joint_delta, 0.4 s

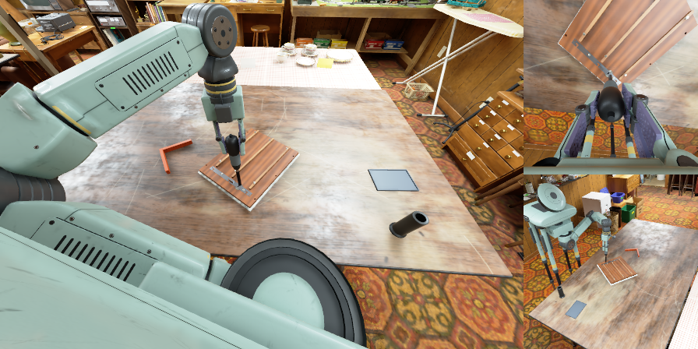R joints -98 110 69 115 57 102 -49, 528 209 961, -8 -6 -99, 42 -91 2, 36. Torso joints 576. Base. Head 19 53. Camera 226 24 1297, 56 19 -80, 32 -95 0

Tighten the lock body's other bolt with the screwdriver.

R604489589326465580564464
